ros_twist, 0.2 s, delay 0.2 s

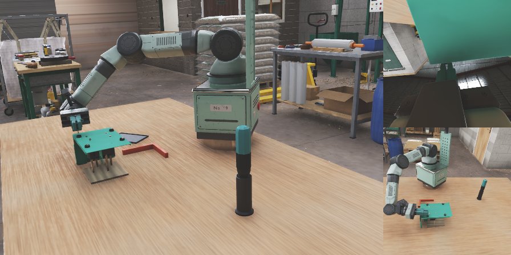R 430 356 160, -61 79 -5, -79 -61 1, 5. Camera -294 1335 479, 30 -91 -29, -95 -30 -5

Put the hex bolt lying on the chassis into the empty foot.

twist: {linear: {x: 0.001, y: -0.001, z: -0.005}, angular: {x: 0.00, y: 0.00, z: 0.00}}
gripper: {position: 0.005}
